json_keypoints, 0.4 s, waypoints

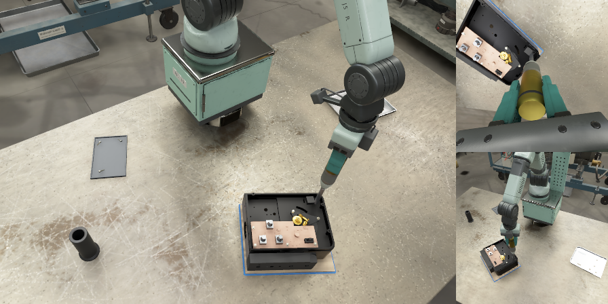R 471 -4 239, 7 1 -100, -35 94 -1, 33. Camera 662 -489 829, -46 40 -80, 57 82 8
{"arm": {"points": [462.3, -5.1, 358.6, 480.2, -28.7, 239.3, 461.7, 21.2, 238.5]}}

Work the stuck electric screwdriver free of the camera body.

{"arm": {"points": [463.9, -10.3, 349.7, 473.6, -16.5, 229.8, 466.7, 2.3, 230.0]}}
